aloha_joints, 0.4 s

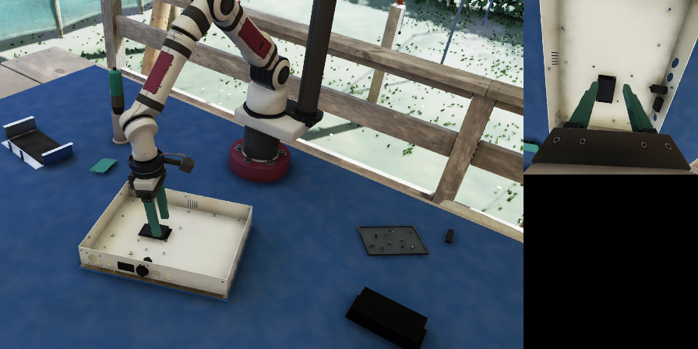R joints 5 41 100 -4 52 40, 401 -4 60, -7 12 -99, 91 42 -1, 46. Camera 969 546 768, -71 -39 -58, -54 84 9
[0.082, 0.710, 1.744, -0.065, 0.901, 0.694, 0.58]

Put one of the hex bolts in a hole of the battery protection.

[-0.163, 0.622, 1.753, -0.211, 0.947, 0.751, 0.73]
